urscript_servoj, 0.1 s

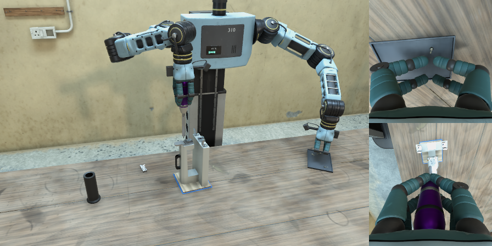R joints 83 56 -68 103 90 -106 46, 473 -254 338, 0 2 -100, 100 0 0, 0, tips 20 -6 129, 19 5 131, -19 9 129, -19 -11 130. L joints 45 60 -74 84 -108 65 167, 445 363 21, -2 -2 -100, -79 62 0, 6, tips 19 11 109, 19 -11 109, -19 -11 109, -19 11 109. Torso joints 757. Base. Camera 1327 -441 709, -87 19 -46, 22 98 0
servoj([1.4476, 0.9745, -1.1910, 1.7910, 1.5711, -1.8447, 0.8013]) # right
rq_move(255) # right
set_thumb([0.020, -0.006, 0.129]) # right
set_index([0.019, 0.005, 0.131]) # right
set_middle([-0.019, 0.009, 0.129]) # right
set_ring([-0.019, -0.011, 0.130]) # right
servoj([0.7909, 1.0496, -1.2881, 1.4709, -1.8864, 1.1431, 2.9070]) # left
rq_move(241) # left
set_thumb([0.019, 0.011, 0.109]) # left
set_index([0.019, -0.011, 0.109]) # left
set_middle([-0.019, -0.011, 0.109]) # left
set_ring([-0.019, 0.011, 0.109]) # left
set_torso([0.757])
set_base([0.000, 0.000, 0.0000])

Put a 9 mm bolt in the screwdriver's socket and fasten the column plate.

servoj([1.4374, 0.9837, -1.1931, 1.8000, 1.5664, -1.8351, 0.7996]) # right
set_thumb([0.019, 0.001, 0.126]) # right
set_index([0.019, -0.010, 0.123]) # right
set_middle([-0.019, -0.002, 0.124]) # right
set_ring([-0.019, 0.003, 0.124]) # right
set_base([0.000, 0.000, 0.0003])
